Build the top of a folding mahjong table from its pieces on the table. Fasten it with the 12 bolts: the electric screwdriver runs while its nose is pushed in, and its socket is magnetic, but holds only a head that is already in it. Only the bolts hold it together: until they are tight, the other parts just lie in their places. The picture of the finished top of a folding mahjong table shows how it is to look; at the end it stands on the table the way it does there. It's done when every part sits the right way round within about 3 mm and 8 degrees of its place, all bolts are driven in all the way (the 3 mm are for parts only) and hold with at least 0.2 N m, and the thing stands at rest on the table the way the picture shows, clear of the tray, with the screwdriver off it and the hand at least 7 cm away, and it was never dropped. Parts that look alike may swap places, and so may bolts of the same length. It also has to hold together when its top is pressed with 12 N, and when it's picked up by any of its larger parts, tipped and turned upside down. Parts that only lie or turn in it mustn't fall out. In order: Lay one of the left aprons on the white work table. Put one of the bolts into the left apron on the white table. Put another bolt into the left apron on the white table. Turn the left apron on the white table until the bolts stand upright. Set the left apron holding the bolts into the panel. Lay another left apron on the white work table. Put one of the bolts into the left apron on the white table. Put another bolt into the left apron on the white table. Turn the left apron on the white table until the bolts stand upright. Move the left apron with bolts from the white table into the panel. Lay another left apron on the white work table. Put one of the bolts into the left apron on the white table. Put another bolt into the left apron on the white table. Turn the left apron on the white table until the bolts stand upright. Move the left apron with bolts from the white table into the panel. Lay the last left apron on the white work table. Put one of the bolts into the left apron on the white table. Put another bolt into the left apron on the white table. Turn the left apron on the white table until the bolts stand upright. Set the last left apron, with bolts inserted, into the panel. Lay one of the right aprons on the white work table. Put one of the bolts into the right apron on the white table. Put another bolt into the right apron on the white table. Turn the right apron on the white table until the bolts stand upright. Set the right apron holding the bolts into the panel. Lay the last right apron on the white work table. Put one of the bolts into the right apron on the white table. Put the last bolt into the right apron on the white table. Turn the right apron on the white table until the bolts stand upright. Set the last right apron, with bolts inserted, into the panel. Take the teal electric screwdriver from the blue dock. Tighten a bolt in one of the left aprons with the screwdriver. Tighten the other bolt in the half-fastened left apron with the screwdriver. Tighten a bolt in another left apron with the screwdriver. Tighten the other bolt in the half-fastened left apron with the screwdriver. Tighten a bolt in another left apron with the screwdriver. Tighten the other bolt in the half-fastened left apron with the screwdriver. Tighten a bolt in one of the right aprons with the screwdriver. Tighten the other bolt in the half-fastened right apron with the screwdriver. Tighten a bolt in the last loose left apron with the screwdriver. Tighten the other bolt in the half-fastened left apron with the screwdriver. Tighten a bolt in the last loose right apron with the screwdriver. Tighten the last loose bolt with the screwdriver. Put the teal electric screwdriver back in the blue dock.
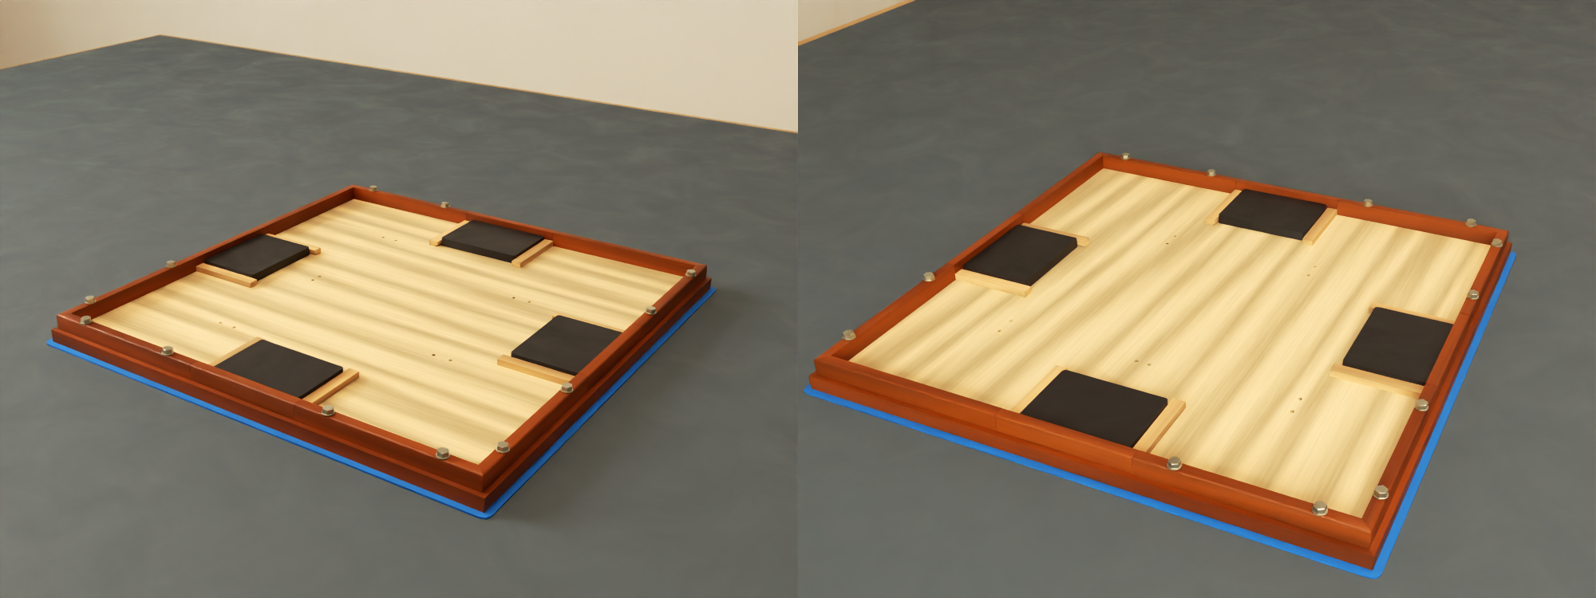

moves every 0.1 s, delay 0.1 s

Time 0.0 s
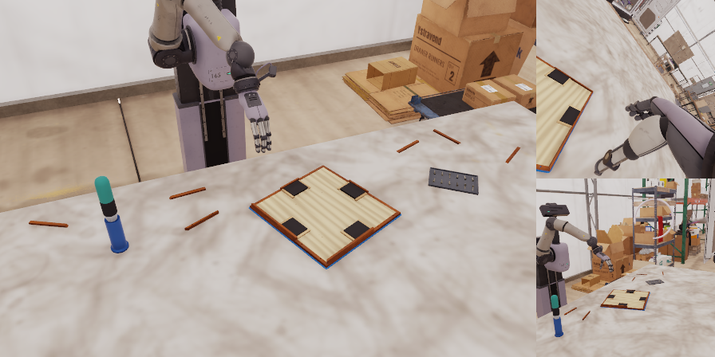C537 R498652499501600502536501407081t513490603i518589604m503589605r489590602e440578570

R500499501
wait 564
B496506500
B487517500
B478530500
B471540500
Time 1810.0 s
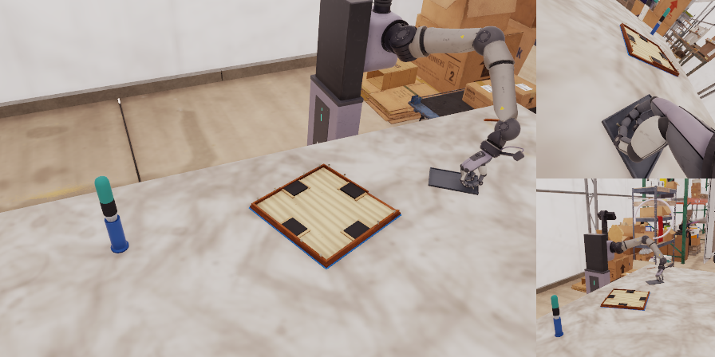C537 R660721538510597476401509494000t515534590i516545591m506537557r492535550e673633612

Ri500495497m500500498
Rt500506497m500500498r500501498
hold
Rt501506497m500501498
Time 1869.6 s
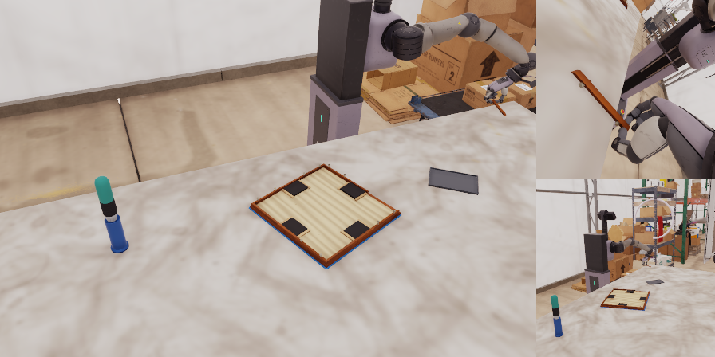C537 R727725679501600500400501497000t515531588i516549589m505537559r492534553e685649691

Rt500506498i501494498m500500497r500500498
Ri501493497r500500498
Rt500507498i501492497m500500497r500500498
Rr500500498
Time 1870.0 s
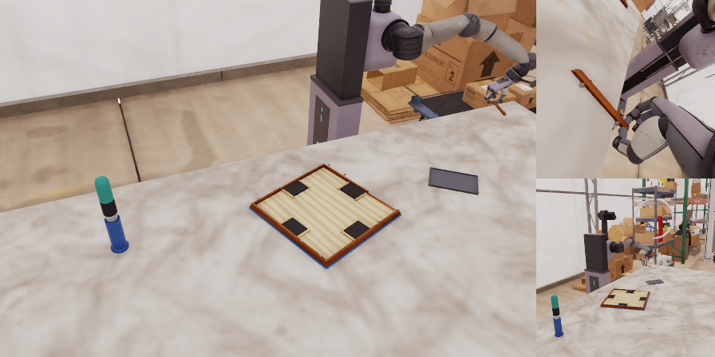C537 R727725679501600500400501497000t515531589i515549590m505537556r492534551e685649691

Rm500500498r500501498
Rt501508497m500501498r500501498
Rt501508496
Rr500501499
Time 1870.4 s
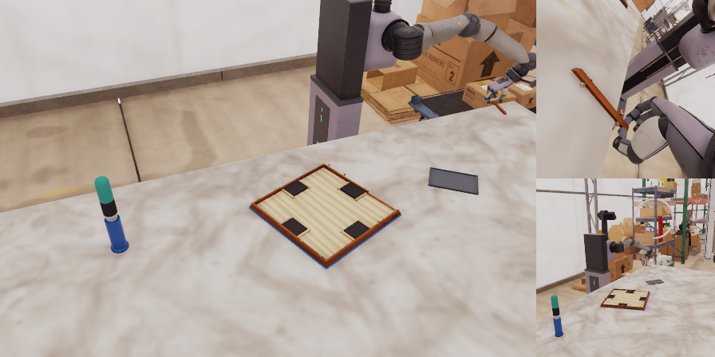C537 R727725679501600500400501497000t515531589i515549591m505537554r492535548e685649691

Ri502492495
hold
R499497500500500499500
R499496500501500495500i501492496
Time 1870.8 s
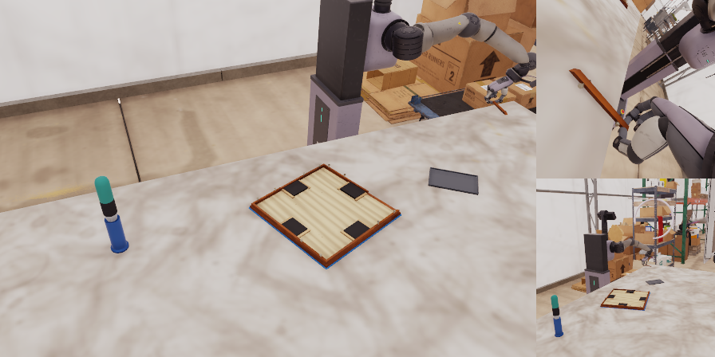C537 R727725679501600500400501497000t515532589i516549591m505538553r492536547e685648691

R499495500501501489500
R499496500501502483500
R498496501500503480500e483469518
R498496500500503479500e483467514
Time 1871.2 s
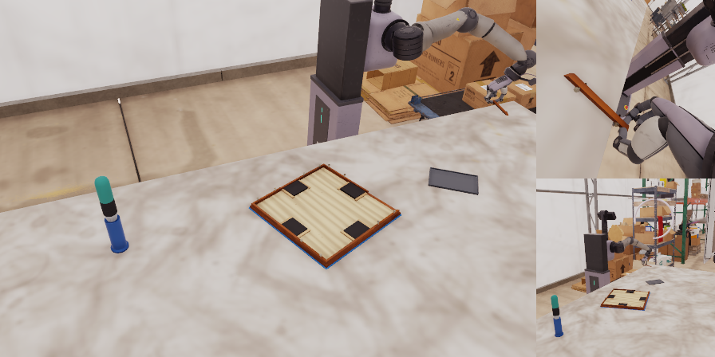C537 R728724679514599501401514498000t514532589i516549591m505538553r492536547e680641696

R498497500499502479500t502508497e483466510
R498497500499502479500e483468508
R499497500499502479500e483470506
R499497500499503479500e484472503
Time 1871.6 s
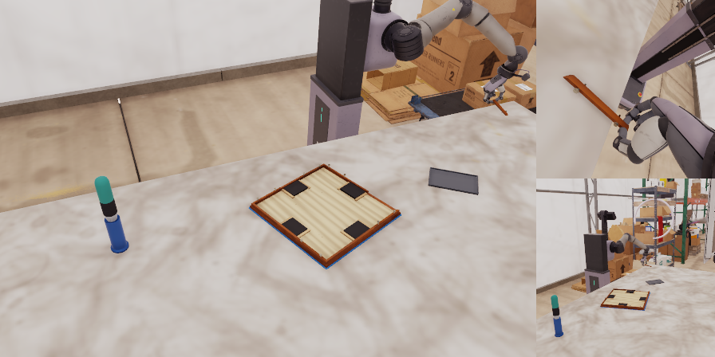C537 R728723679539592500408539502000t515532590i516549591m505538553r492536547e674630699

R499498500499503478500e486473499
R499499500499503478500e488473495
R499499500499502478500e491473490
R499499500499502479500e495474485
